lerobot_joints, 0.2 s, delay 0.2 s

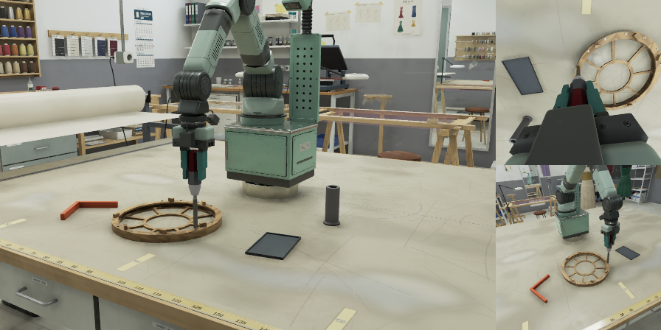R joints -14 42 -5 100 6 38 -6, 496 59 171, 1 0 -100, 20 -98 0, 32. Camera 1460 827 465, -83 -52 -22, -53 85 0
{"j1.pos": -14.0, "j2.pos": 42.2, "j3.pos": -5.3, "j4.pos": 99.8, "j5.pos": 5.7, "j6.pos": 37.9, "j7.pos": -6.1, "grip.pos": 34}

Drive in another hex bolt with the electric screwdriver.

{"j1.pos": -13.9, "j2.pos": 42.7, "j3.pos": -5.1, "j4.pos": 100.0, "j5.pos": 5.8, "j6.pos": 37.3, "j7.pos": -6.2, "grip.pos": 0}
